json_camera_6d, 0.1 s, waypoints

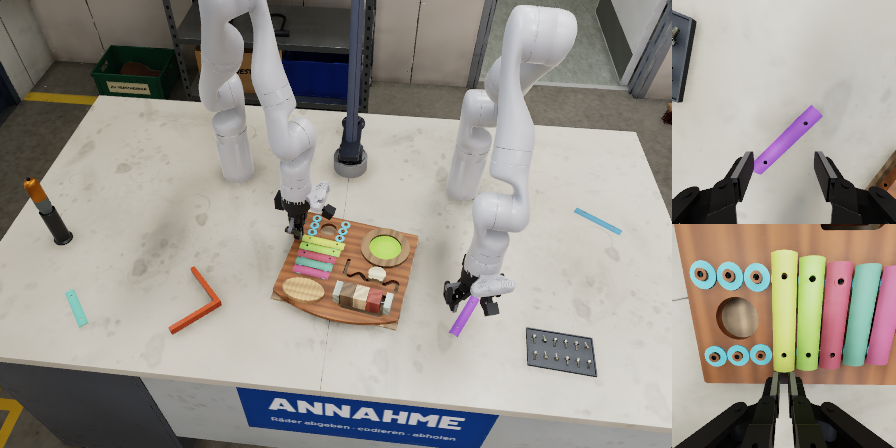R -96 16 1385, -2 64 77, -28 73 -62, 9. L 307 182 1232, 0 66 75, -99 12 -11, 64. Camera 1103, 0 -66 -75
{"right": {"position": [-0.096, 0.016, 1.385], "rotation": [0.960, 0.225, -0.169, -0.281, 0.731, -0.621], "gripper": 0.009}, "left": {"position": [0.307, 0.182, 1.232], "rotation": [0.163, 0.740, -0.652, -0.987, 0.121, -0.109], "gripper": 0.064}}

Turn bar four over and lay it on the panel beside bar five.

{"right": {"position": [-0.099, 0.012, 1.382], "rotation": [0.960, 0.224, -0.169, -0.281, 0.734, -0.619], "gripper": 0.040}, "left": {"position": [0.307, 0.182, 1.232], "rotation": [0.163, 0.741, -0.652, -0.987, 0.121, -0.109], "gripper": 0.064}}
